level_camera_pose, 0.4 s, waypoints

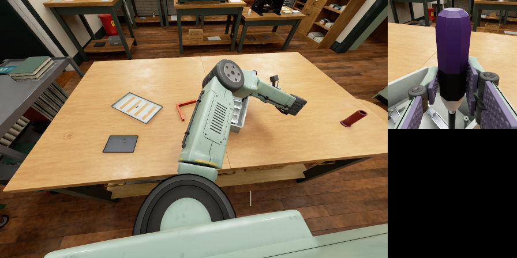R 309 425 614, -41 21 89, 91 0 42, 30. Base. Head -8 54. Camera 1333, 0 81 59, 100 0 0
R577606403459521589591500542030 B500500500 E500500

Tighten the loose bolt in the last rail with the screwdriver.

R577605403459521589591500542000
